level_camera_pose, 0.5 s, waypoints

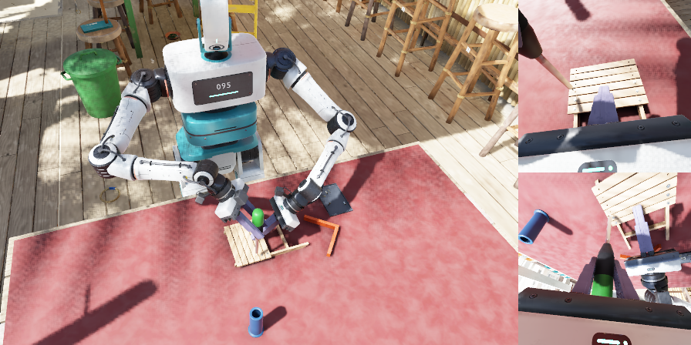R 21 998 720, 61 77 -18, 29 0 96, 35. L 4 1147 797, -68 69 -24, -32 1 95, 0. Base. Camera 1186, 1 72 69, 100 -1 0
R505750430561577482529500596035 L501787449432569476468501595000 B500500500

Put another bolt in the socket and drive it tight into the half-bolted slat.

R505751430561577482529500596000 L501789450433571477468500595000
